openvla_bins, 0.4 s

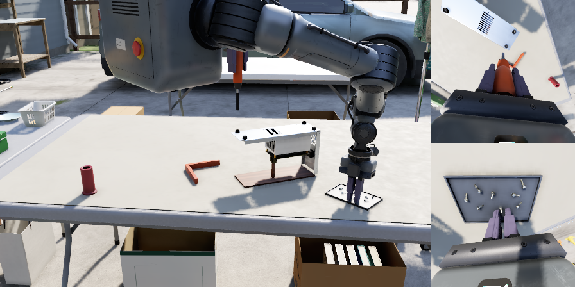R 422 163 1307, -5 96 26, 80 20 -56, 12. L 70 -243 1366, 2 93 36, -80 23 -56, 35. Base. Camera 642, -2 -93 -36

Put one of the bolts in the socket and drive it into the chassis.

128 128 128 128 128 128 0 128 128 128 128 128 128 67 128 128 128
